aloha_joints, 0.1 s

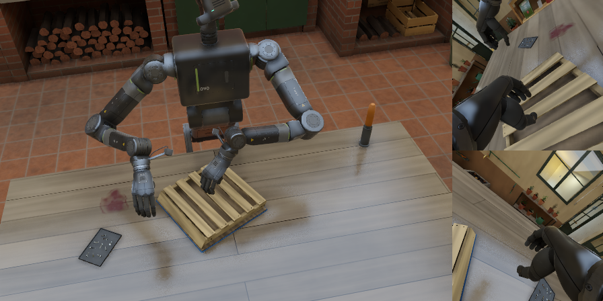R joints 18 51 -20 120 26 -66 39, 488 -298 172, 26 0 -96, 96 0 26, 48, tips 15 15 124, 21 78 125, 4 78 126, -12 79 121, -28 81 109. L joints 57 23 -78 111 46 -64 22, 362 -66 110, 0 0 -100, -46 89 0, 37, tips 15 -21 124, 21 -73 125, 4 -73 125, -12 -73 121, -28 -76 109. Torso joints 323. Base. Camera 1568 -158 1415, -73 9 -68, 16 99 -4
[0.986, 0.395, -1.362, 1.943, 0.804, -1.117, 0.390, 0.38, 0.015, -0.021, 0.124, 0.021, -0.073, 0.125, 0.004, -0.073, 0.125, -0.012, -0.073, 0.121, -0.028, -0.076, 0.109, 0.314, 0.897, -0.344, 2.097, 0.459, -1.156, 0.678, 0.50, 0.015, 0.015, 0.124, 0.021, 0.078, 0.125, 0.004, 0.078, 0.126, -0.012, 0.079, 0.121, -0.028, 0.081, 0.109, 0.323, 0.000, 0.000, 0.000]

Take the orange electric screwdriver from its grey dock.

[0.990, 0.393, -1.359, 1.944, 0.809, -1.122, 0.390, 0.38, 0.015, -0.022, 0.124, 0.021, -0.073, 0.125, 0.004, -0.073, 0.125, -0.012, -0.073, 0.121, -0.028, -0.076, 0.109, 0.315, 0.897, -0.344, 2.097, 0.459, -1.156, 0.678, 0.50, 0.015, 0.015, 0.124, 0.021, 0.078, 0.126, 0.004, 0.078, 0.126, -0.012, 0.079, 0.121, -0.027, 0.081, 0.109, 0.323, 0.000, 0.000, 0.000]
